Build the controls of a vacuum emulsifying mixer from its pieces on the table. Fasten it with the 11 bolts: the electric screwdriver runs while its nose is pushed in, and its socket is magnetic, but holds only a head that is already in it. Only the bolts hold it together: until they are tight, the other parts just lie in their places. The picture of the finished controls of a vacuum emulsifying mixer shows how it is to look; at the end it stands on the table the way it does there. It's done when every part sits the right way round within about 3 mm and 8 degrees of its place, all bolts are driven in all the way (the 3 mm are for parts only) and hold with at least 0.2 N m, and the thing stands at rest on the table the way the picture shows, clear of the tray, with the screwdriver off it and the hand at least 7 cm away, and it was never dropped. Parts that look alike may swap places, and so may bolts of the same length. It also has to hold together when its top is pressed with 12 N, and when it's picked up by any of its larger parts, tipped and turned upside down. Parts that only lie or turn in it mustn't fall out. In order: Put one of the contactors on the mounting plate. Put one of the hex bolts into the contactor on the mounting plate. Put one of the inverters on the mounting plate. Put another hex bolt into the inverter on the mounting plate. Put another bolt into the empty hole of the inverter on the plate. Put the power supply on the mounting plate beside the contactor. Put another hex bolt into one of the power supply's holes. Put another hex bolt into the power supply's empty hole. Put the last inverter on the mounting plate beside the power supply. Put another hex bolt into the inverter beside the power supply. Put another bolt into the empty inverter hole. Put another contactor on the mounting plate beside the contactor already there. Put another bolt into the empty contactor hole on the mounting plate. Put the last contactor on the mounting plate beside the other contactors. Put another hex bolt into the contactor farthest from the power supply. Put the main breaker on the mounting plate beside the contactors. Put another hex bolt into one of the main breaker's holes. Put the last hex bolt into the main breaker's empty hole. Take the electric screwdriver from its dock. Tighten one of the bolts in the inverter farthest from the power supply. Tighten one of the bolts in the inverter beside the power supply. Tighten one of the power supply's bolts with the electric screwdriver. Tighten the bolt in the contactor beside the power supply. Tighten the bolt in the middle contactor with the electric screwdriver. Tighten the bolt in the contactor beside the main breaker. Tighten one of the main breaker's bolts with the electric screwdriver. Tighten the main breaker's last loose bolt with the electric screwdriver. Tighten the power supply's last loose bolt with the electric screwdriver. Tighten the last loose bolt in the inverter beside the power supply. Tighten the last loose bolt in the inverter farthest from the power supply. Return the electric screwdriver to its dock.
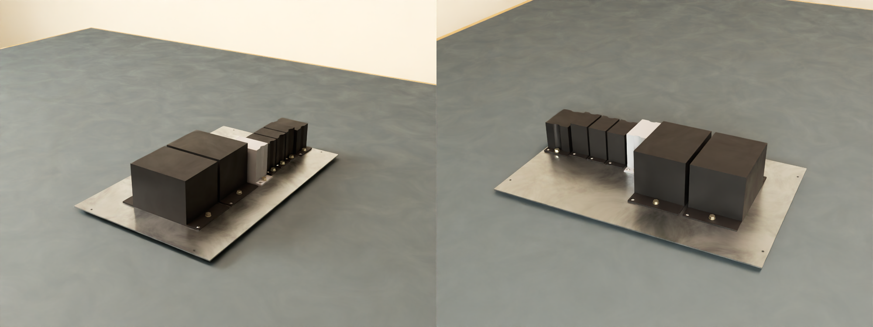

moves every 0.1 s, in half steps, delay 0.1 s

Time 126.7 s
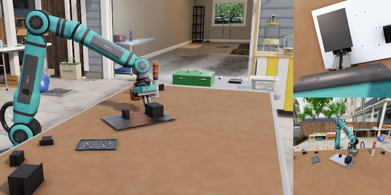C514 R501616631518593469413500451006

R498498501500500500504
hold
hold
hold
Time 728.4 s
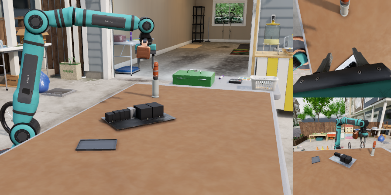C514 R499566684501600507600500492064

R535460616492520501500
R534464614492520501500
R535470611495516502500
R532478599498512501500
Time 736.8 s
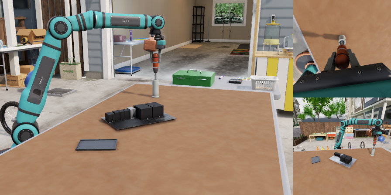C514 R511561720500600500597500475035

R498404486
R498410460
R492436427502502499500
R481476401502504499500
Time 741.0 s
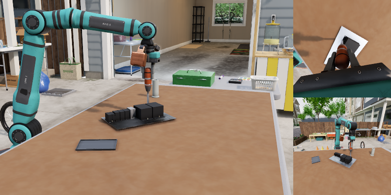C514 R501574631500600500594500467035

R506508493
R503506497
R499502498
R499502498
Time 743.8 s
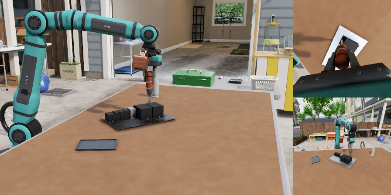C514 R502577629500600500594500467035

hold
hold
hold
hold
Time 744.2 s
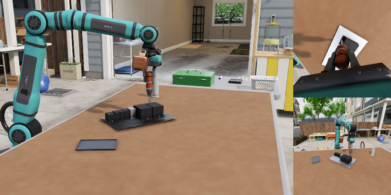C514 R502578629500600500594500467035

hold
hold
R498506501
hold
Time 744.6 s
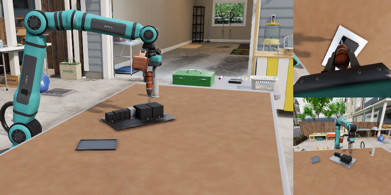C514 R502578629500600500594500467035

hold
hold
hold
hold
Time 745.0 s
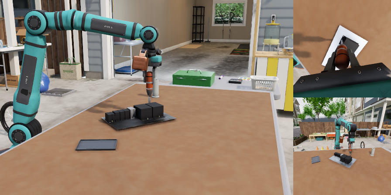C514 R502578630500600500594500467035

hold
hold
R498506501
hold
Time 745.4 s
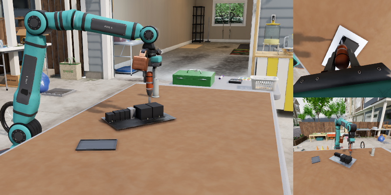C514 R502578630500600500595500468035

hold
hold
hold
hold
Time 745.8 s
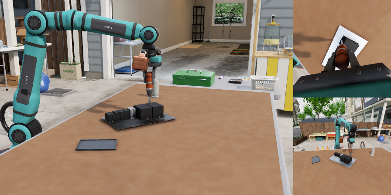C514 R502578630500600500594500467035

hold
hold
R497498499
R499488498
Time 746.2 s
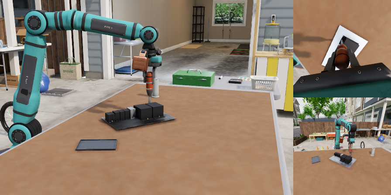C514 R502578630500600500594500467035

R494478501
R485472506
R467466505
R448474492
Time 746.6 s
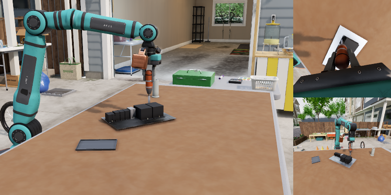C514 R500574630500600500594500467035

R440488478
R440496472
R448498475
R459498481
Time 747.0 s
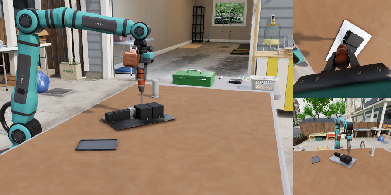C514 R490574626500600500594500467035

R471498484
R483496492
hold
hold
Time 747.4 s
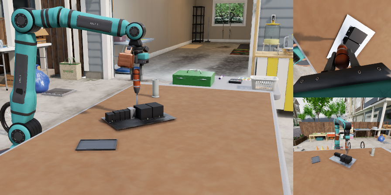C514 R486574624500600500594500467035

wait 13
R499496498
R505498491
R511500484
R510502483
R508504488
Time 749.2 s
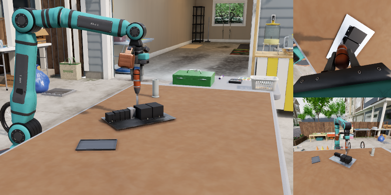C514 R488574622500600500594500467035

R502504495
R501502497
R497502499
hold
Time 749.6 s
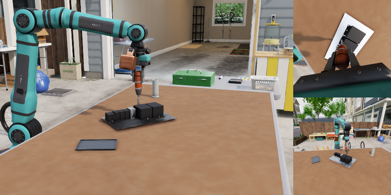C514 R489576621500600500594500467035

R496500502
R496502502
R495502502
hold
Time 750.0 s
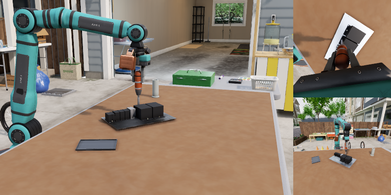C514 R488576621500600500594499467035

hold
R496502502
R498504501
hold
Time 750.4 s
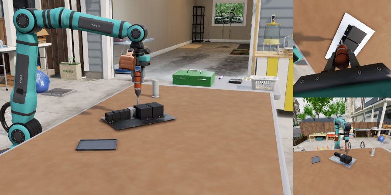C514 R488576622500600500594500467035

R498502501
hold
hold
R497502499
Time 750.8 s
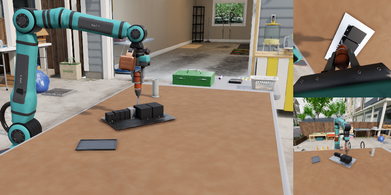C514 R488577622500600500594500467035

hold
hold
hold
hold
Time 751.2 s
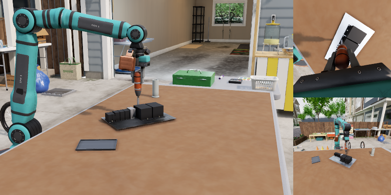C514 R488577621500600500594500467035

R500502500
R500504500
hold
R498504501
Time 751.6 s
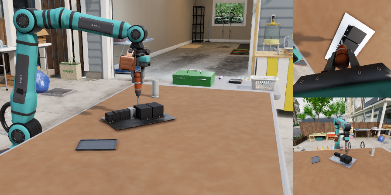C514 R488577621500600500594500467035

hold
R498504501
hold
hold
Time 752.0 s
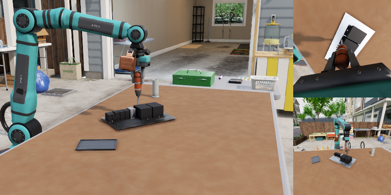C514 R488577622500600500594500467035

R498504501
hold
hold
hold
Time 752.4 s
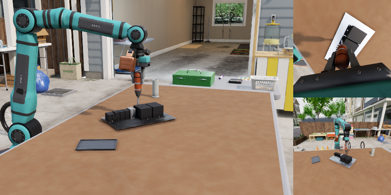C514 R488577622500600500594500467035

R497504499
hold
R499504498
R500504500
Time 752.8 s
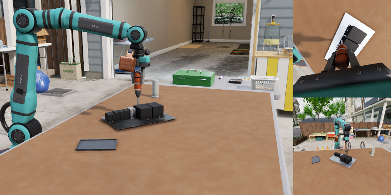C514 R488577621500600500594500467035

hold
hold
hold
R497504499
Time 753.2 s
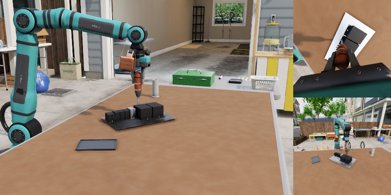C514 R488578622500600500594500467035

hold
hold
R498504501
hold
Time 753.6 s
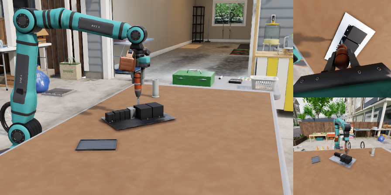C514 R488578621500600500594500467035

hold
hold
hold
hold
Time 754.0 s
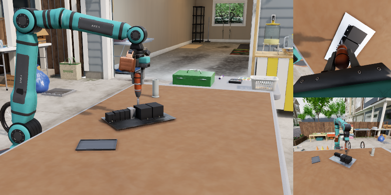C514 R488578622500600500594500467035

hold
hold
hold
hold
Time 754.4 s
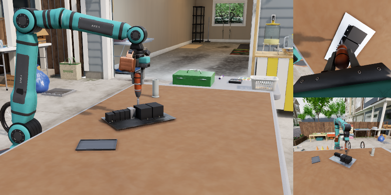C514 R488578622500600500594500467035

hold
hold
R498492501
R498480501
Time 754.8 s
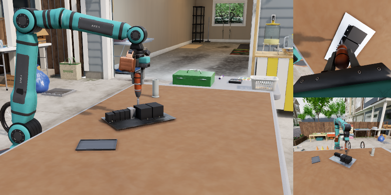C514 R488578622500600500594500467035

R484472503
R467468505
R450472500
R442484493
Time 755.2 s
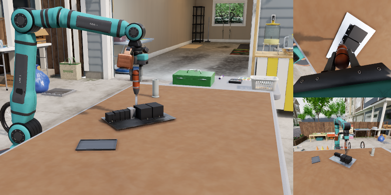C514 R483574622500600500594500467035

R446492486
R457496486
R474496490
hold
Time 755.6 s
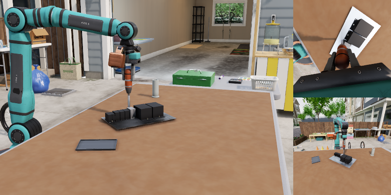C514 R476573620500600500594500467035

hold
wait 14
R497496499
R501500493
R506504484
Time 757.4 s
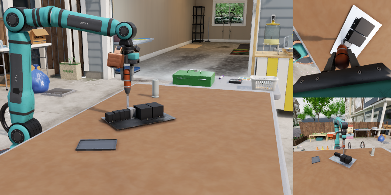C514 R475573619500600500594500467035

R506508484
R503510488
R500506496
R497504499
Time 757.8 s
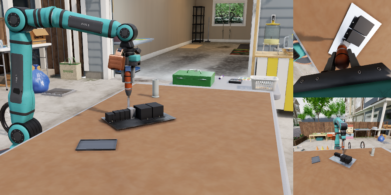C514 R477576617500600500594500467035

hold
R498500501
R500500500
R502502499
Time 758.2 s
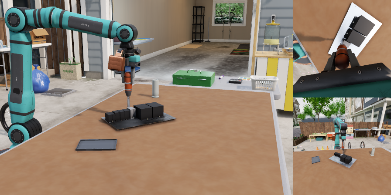C514 R476576617500600500594500467035

hold
R500504500
hold
R498504501
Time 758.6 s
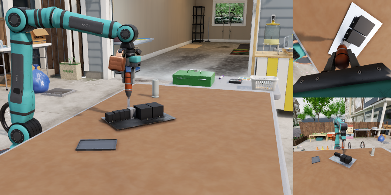C514 R477576617499600500594501467035

hold
hold
hold
R497502499
